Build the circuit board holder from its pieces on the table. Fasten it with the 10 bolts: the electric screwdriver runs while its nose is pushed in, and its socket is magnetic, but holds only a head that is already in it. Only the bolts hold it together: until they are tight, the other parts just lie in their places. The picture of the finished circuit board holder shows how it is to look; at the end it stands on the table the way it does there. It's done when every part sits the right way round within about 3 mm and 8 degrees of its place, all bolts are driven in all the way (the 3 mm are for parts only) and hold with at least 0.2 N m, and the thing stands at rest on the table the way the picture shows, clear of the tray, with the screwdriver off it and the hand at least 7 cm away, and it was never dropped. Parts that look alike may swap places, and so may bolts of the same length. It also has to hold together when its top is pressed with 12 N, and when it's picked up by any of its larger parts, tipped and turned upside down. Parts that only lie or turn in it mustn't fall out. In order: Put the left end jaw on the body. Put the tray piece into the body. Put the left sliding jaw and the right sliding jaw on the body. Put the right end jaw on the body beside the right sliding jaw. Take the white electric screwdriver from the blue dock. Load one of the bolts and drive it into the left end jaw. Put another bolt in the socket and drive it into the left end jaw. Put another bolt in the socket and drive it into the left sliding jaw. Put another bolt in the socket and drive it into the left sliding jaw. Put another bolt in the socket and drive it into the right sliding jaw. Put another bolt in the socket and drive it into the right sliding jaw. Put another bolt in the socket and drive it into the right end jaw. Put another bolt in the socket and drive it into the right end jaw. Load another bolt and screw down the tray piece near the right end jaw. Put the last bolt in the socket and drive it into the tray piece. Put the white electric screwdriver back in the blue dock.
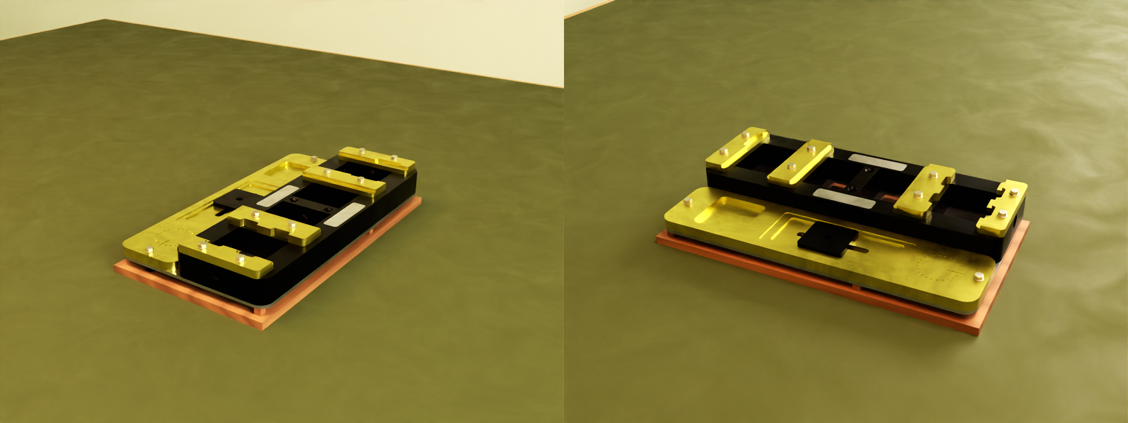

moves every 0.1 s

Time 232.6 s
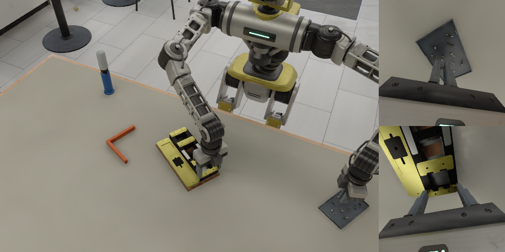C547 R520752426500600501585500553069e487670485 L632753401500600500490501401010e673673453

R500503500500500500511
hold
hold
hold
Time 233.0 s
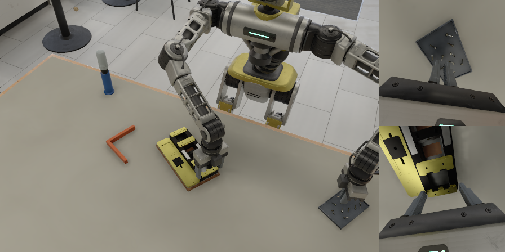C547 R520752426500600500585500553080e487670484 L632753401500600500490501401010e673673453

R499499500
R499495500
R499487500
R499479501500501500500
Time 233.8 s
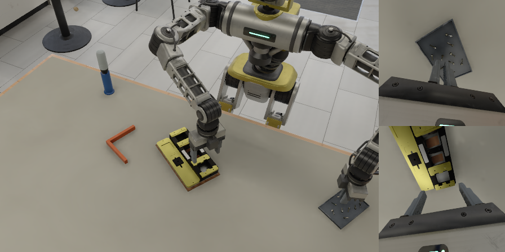C547 R515732431499600500589500546080e480658489 L632754401500600501490501401010e673673453

R483456519500510500500
R481454520501510500500
R481453520501511500500
R481455521501511500500
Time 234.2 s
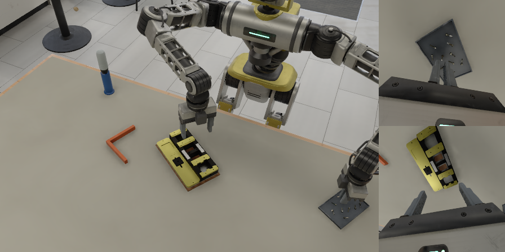C547 R507711440500600500595500531080e471646499 L632754401500600501490501401010e673673453

R479461523500510500500
R476468526500510500500e483481531
R472478531501511500500
R469487535501511500500
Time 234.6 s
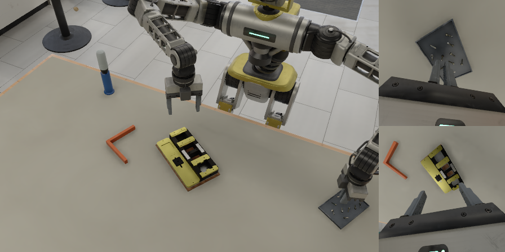C547 R496699452500600500599500515080e462639513 L632754401500600501490501401010e673673453

R466494537500510500500
R464498539501510500503
R463500540501511500500
R463500539500511500495
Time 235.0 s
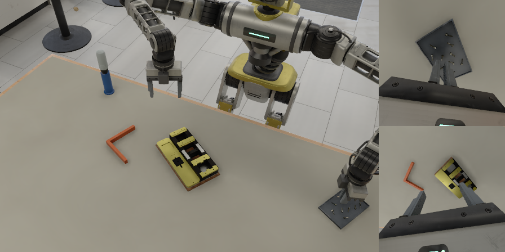C547 R479698469500600500600500499083e452641533 L632754401500600501490501401010e674673453

R463500539500510500500e488511548
R463500540501510500497
R462500539501510500500
R461500539501511501500
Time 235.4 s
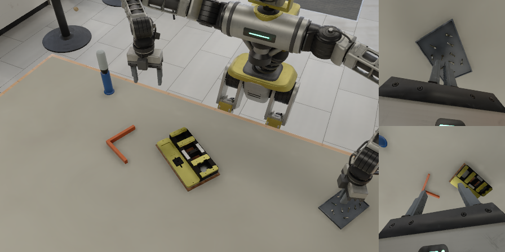C547 R462698486500600500599500483076e447648554 L632754401500600501490501401010e674673453

R462500540501511501500
R464500540500510500496
R464500539500510500500
R463500539501510501500
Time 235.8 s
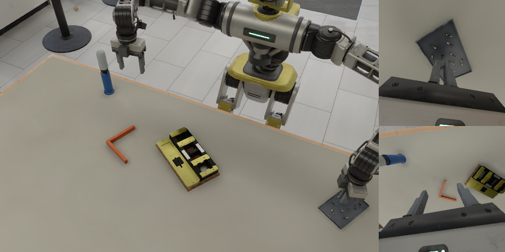C547 R446698504500600499595500468072e448659572 L632753401500600501490501401010e674673453

R462500539501511501500
R461500539501511500496
R461500540500510500500
R462500540500510501500
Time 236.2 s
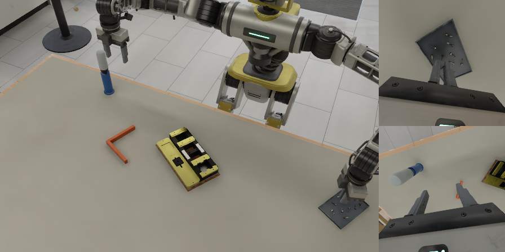C547 R430698521500600499588499453068e452669583 L632754401500600501490501401010e674673453

R463500539501511501500e507516512
R463500538501511501500 Le500498499
R466500535501509500500
R471500531501508500503e504498506
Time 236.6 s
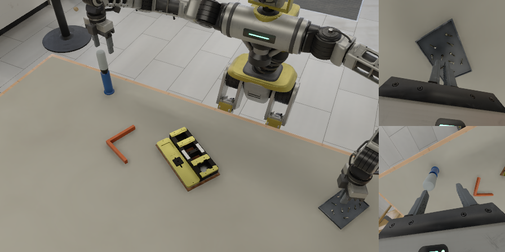C547 R415698537501600500580499440068e454674588 L632753401500600500490500401010e674673453

R478501522500506501500 Le500500500
R485501514500504501497e501499503
R492501507
R498499501501501501500
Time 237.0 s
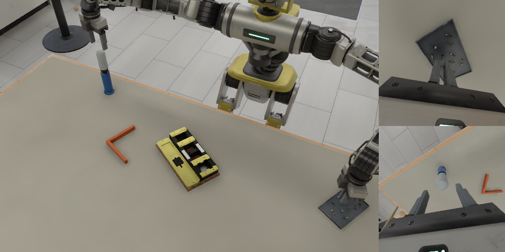C547 R409699543500600500577500436066e455674589 L632753401500600501490501401010e674673453

R500500500
R500500500
hold
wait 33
R500500500500500500503
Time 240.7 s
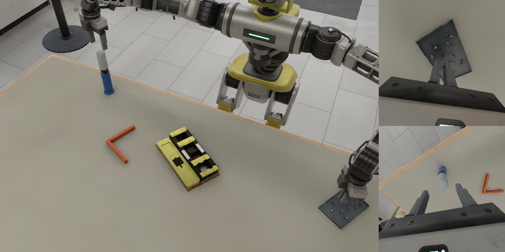C547 R409699542500600500576500436066e455674589 L632754401500600501490501401010e674673453

R500502500
R500503500500500500492
R500506499
R500509499500500500494
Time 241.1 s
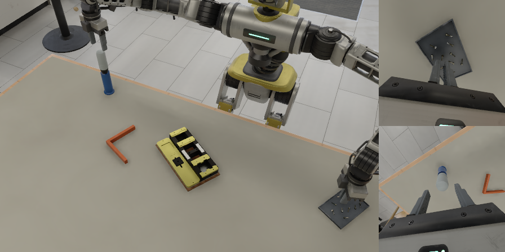C547 R409700542500600500576500436061e455674590 L632754401500600501490501401010e674673453

R500514499
R500519499
R499525500
R499528500
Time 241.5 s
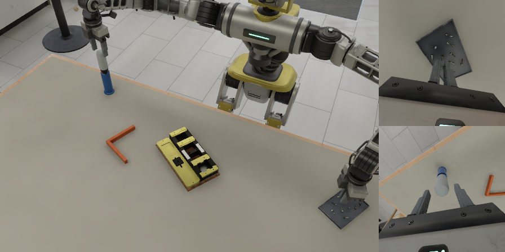C547 R409709542500600501576501436059e457675592 L632754401500600501490501401010e674673453

R500530500
R501529500e504507504
R500525500
R500520499
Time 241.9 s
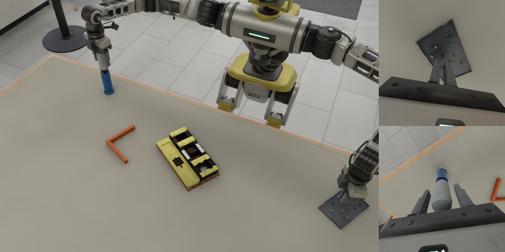C547 R409721542500600500577500436059e458677593 L632753401500600500490500401010e673672453

R500514500
R500508500
hold
R500501500
